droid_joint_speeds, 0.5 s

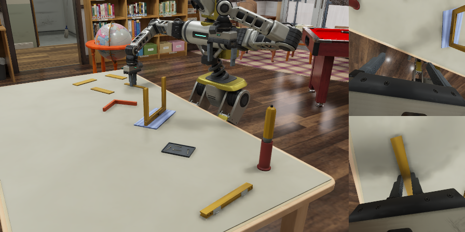R joints 96 107 -122 123 -107 69 -83, 240 -438 13, 0 0 -100, 97 23 0, 21. L joints 118 74 -87 117 -68 113 -132, 331 319 305, 0 0 -100, -1 -100 0, 110. Torso joints 353. Base. Camera 1366 1156 613, -63 -68 -39, -73 68 0

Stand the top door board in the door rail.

[0.12, 0.11, 0.34, 0.14, 0.24, 0.42, -0.03, 1.00, 0.00, 0.00, 0.00, 0.00, 0.00, 0.00, 0.00, 0.00, -0.002, 0.000, 0.000, 0.000]
